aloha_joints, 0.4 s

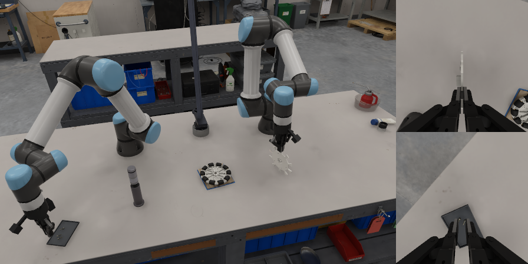R joints -41 26 99 126 90 4, 607 -718 76, 0 0 -100, -71 -70 0, 13. L joints 4 -6 122 114 96 25, 448 284 168, -4 11 -99, 34 -93 -12, 3. Camera 1388 -264 958, -82 14 -56, 20 98 -4
[0.075, -0.099, 2.131, 1.981, 1.683, 0.432, 0.04, -0.716, 0.460, 1.732, 2.193, 1.568, 0.072, 0.16]

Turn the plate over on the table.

[0.295, 0.131, 1.933, 1.800, 1.910, 0.687, 0.00, -0.717, 0.460, 1.732, 2.193, 1.567, 0.071, 0.16]
